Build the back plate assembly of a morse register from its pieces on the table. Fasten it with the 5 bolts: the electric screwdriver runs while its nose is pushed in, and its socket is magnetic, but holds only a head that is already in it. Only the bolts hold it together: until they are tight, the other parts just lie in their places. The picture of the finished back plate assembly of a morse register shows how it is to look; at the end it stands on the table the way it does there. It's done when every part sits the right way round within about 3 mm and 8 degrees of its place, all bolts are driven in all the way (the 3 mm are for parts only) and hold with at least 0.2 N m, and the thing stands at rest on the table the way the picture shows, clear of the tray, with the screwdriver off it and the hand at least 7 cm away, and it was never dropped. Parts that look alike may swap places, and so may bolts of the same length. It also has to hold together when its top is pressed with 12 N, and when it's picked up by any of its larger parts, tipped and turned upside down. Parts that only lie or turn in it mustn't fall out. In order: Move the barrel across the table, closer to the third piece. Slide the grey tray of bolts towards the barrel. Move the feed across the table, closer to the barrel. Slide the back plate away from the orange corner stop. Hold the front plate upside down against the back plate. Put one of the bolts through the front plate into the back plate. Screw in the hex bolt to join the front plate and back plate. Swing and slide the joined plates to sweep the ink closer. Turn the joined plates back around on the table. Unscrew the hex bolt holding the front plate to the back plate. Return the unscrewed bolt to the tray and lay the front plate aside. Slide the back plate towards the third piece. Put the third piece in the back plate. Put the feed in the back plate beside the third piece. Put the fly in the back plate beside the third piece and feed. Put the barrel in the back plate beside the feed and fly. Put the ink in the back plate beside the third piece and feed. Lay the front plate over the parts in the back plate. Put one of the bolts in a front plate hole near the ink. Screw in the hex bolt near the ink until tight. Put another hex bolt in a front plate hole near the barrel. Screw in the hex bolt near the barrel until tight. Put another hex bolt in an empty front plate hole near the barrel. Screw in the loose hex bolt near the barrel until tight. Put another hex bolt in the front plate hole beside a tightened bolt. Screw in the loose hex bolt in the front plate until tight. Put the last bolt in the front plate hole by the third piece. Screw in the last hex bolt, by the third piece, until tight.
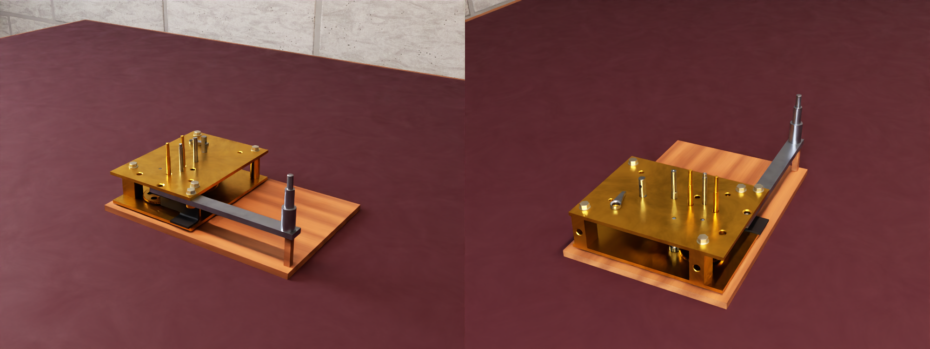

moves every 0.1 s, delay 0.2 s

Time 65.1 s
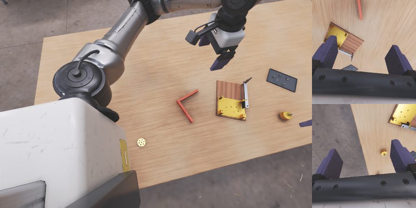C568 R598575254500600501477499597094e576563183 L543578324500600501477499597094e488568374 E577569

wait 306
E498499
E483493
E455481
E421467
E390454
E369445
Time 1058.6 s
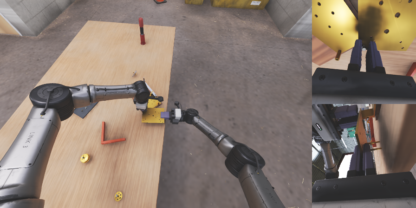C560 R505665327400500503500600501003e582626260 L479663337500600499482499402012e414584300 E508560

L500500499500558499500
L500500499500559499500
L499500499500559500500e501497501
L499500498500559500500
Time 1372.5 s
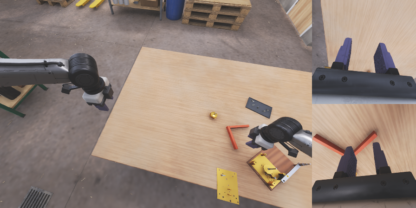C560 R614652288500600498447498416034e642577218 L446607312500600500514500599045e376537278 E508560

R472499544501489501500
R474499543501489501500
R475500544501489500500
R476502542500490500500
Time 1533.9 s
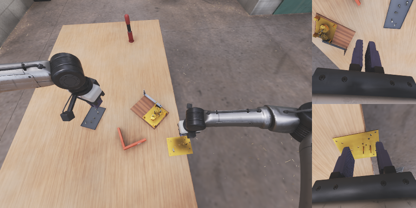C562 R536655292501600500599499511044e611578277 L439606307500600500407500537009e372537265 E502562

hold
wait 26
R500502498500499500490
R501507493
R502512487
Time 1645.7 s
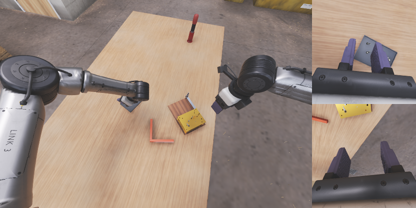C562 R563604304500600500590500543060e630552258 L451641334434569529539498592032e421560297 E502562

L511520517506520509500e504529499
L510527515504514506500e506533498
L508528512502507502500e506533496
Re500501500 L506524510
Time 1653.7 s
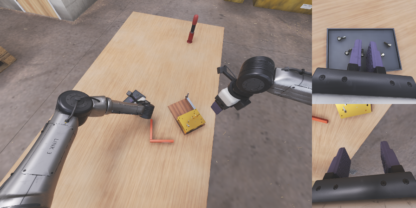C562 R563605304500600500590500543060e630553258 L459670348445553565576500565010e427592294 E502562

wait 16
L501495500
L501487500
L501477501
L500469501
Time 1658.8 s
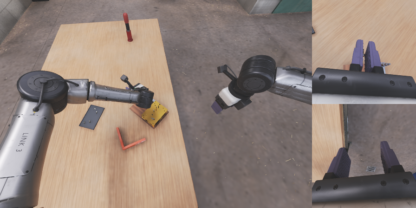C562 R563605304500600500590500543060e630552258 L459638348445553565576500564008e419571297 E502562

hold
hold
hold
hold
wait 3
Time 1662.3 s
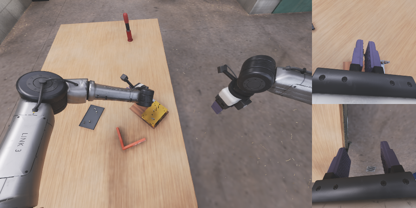C562 R563605304500600500590500543060e630552258 L460639347447559561575500566008e418572297 E502562

L518503496483492482500
L519502495482492481500
L519502495483493480500
L520502495484493479500
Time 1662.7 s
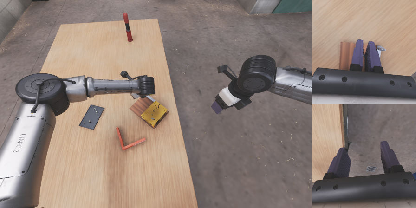C562 R563605304500600500590500543060e630552258 L468640346458582539567499574008e417573296 E502562

L520503495484492479500
L520502495484492479500
L520501495485492478500
L519501496487493479500e497512497
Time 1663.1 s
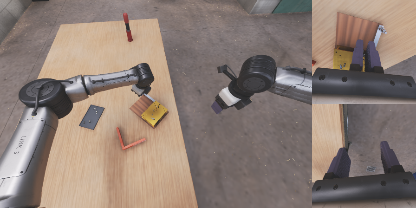C562 R563605304500600500590500543060e630552258 L476641343484598513558499582008e416578296 E502562

L519504496488494481500
L519511496491495486500
L518521496495497492500
L515524497
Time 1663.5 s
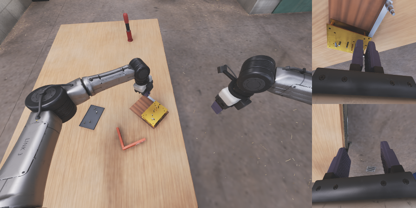C562 R563605304500600500590500543060e630552258 L485643341512599494549499587008e416584294 E502562

L511520499
L506511500
L502505500500500500500
hold
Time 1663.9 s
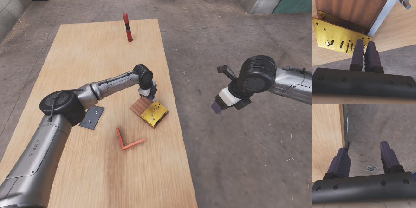C562 R563605304500600500590500543060e630552258 L490652340517598491548499588008e421591294 E502562

hold
hold
hold
hold
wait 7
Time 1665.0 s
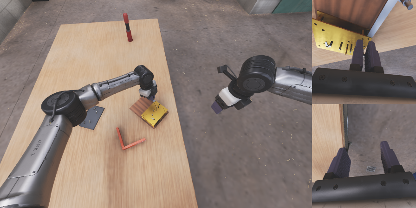C562 R563605304500600500590500543060e630552258 L491652340517598491548499588008e421591294 E502562

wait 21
L502505499
L504512497
L505516496
L504516497
L502514498
L501511499
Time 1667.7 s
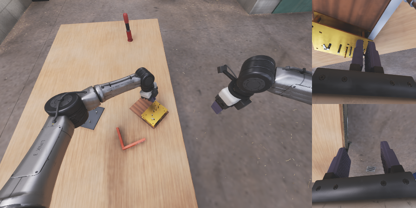C562 R563605304500600500590500543060e630552258 L492656340517598491548500588008e423594293 E502562

L500507500
L500503500
hold
L500500500
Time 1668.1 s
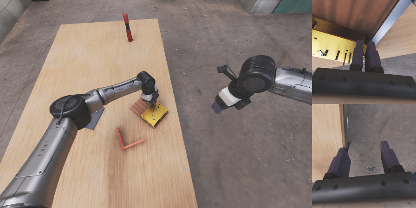C562 R563605304500600500590500543060e630552258 L493661339517598491548499588008e424596293 E502562

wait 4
R500502500 L500502500
R500504500 L500504500
R500504500 L500504500
hold
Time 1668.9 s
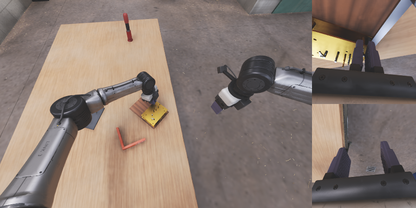C562 R563605304500600500590500543060e630552258 L492662339517598491548500588008e424597292 E502562

hold
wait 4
L500500500500500499515
L500500500500500499506
hold
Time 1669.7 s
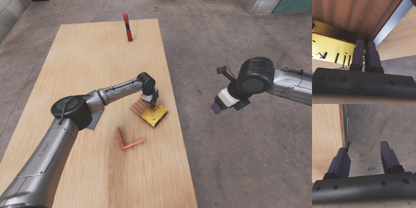C562 R563606304500600500590500543060e630553258 L492663339517598491548500588008e425597292 E502562

hold
hold
L500496500
L500492500500500500515
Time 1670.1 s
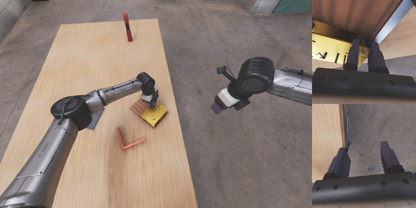C562 R563606304500600500590500543060e630553258 L493663339518598491548499588023e424597292 E502562

L499489500
L499488501
L497485502
L496482502
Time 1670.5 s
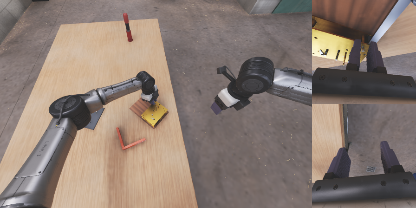C562 R563606304500600500590500543060e630553258 L492660339518598492548499588020e423596293 E502562

L496482502
L496486502
L498492501
hold
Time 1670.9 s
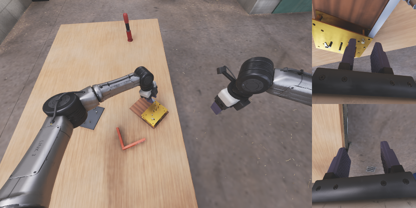C562 R563606304500600500590500543060e630553258 L491653340518598492548499588031e421593293 E502562

hold
L500500500
hold
hold
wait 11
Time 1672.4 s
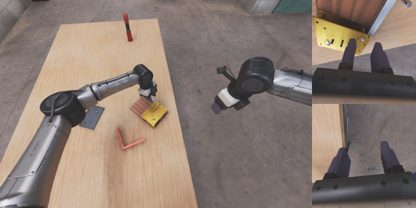C562 R563606304500600500590500543060e630553258 L490651340518598491548499588031e420592293 E502562

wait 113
L500500500500499500484
L501502500500489502500
L502504500501475503500
L504506499501463504500e499500500
L504507499501455505500
L505507498500451505500
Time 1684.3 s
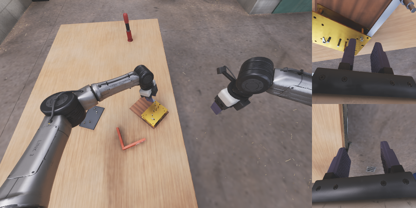C562 R563606304500600500590500543060e630553258 L491651340517598495531500595030e420592293 E502562

L505508497499450505500
L504508497497449504500e511505500
L504508497497449504500
L505508497496450504500
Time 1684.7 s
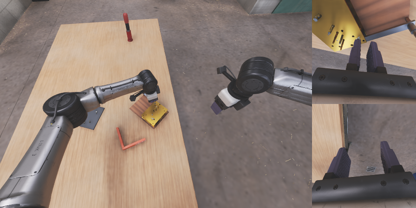C562 R563606304500600500590500543060e630553258 L493654339509599504463499593015e422593293 E502562

L505508497496451503500
L504507497496461502500e511506500
L502507498498476501500
L501507499499488501500
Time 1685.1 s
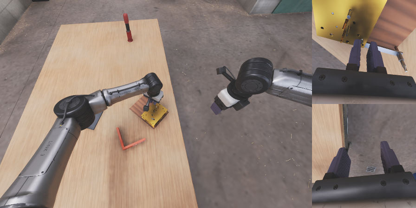C562 R563606304500600500590500543060e630553258 L496658338501600502410500543015e428597293 E502562

L500509499
L500507500
L499503500
hold
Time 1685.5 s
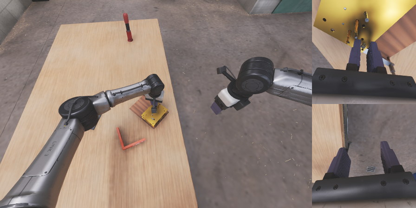C562 R563606304500600500590500543060e630553258 L496661338499600500402499521015e430599292 E502562

hold
hold
hold
hold
hold
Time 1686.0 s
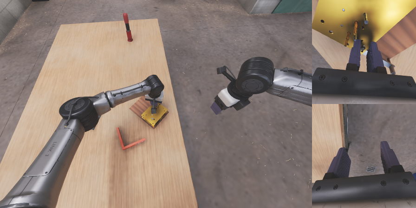C562 R563606304500600500590500543060e630553258 L496662338499600500402499521015e430599292 E502562

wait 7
L501500500
hold
L501500500
hold
hold
hold
hold
hold
L500500500500500500495
hold
L500500500500507500500
L500501501500526500500
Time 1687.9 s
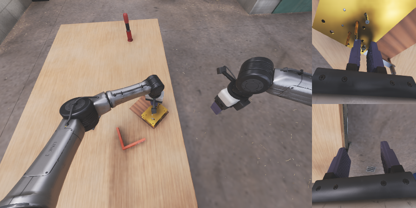C562 R563606304500600500590500543060e630553258 L496662338499600500402499521015e430599292 E502562

L500501501500544500497
L500501500500552500497e500493503
L500501500500554500500
L500500500500553500500
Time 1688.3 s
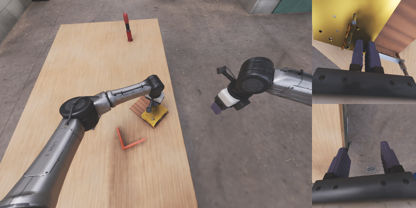C562 R563606304500600500590500543060e630553258 L496662338499600500416499554009e430598293 E502562

L500501500500553500497
L500501500500553500500e500493502
L499501500500554500500
L499501500500554500500
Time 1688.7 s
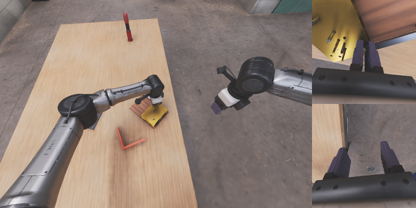C562 R563606304500600500590500543060e630553258 L496662338500600501479499598007e430596294 E502562

L500501499500553500500
L500501500500553500500e501494502
L500501500500553500500
L500501500500553500500
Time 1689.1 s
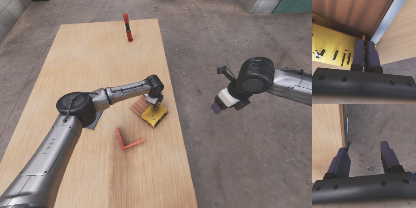C562 R563606304500600500590500543060e630553258 L495662338500600501555499584006e430594294 E502562

L501501500500554500500
L500501500500554500500e502495501
L500501500500553500500
L500501500500553500500
